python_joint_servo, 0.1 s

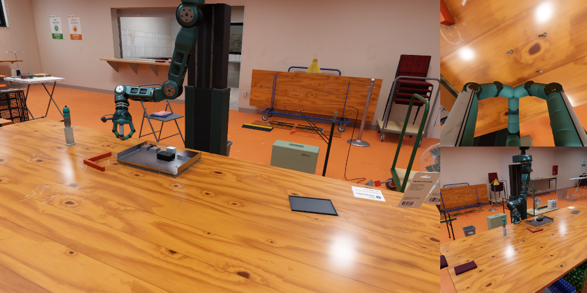R joints 73 9 82 39 -102 75, 237 -293 30, 0 0 -100, -81 -58 0, 0, tips 0 -8 136, 6 4 136, -8 4 136. Torso joints 753. Base. Camera 1257 692 494, -86 -38 -34, -41 91 5
arm.servo_j([1.282, 0.149, 1.426, 0.673, -1.779, 1.315])
arm.gripper.move(0.000)
arm.move_thumb(0.000, -0.008, 0.136)
arm.move_index(0.006, 0.004, 0.136)
arm.move_middle(-0.008, 0.004, 0.136)
torso.move(0.753)
base.move(0.000, 0.000, 0.000)

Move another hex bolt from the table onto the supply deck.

arm.servo_j([1.278, 0.144, 1.515, 0.684, -1.842, 1.378])
arm.move_thumb(0.000, -0.005, 0.133)
arm.move_index(0.002, 0.001, 0.133)
arm.move_middle(-0.003, 0.001, 0.133)
